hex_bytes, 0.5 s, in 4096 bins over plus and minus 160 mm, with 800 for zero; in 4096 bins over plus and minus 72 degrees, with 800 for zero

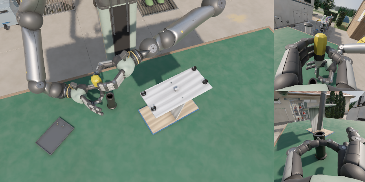R -137 783 412, 99 -3 -14, -14 1 -99, 0, tips 0 -8 129, 23 78 145, 0 4 131, -23 78 145. L -128 607 381, -80 14 -58, -60 -14 79, 26, tips 0 24 145, 23 -20 146, 0 -20 146, -23 -20 147. Base. Camera 1634, 2 87 49, 100 -2 0

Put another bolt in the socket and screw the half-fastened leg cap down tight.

801800818800800800FFF8008008008008008008008008008007F3803800800800800800800E8A8007F47E9800800800800800800800800800800800800
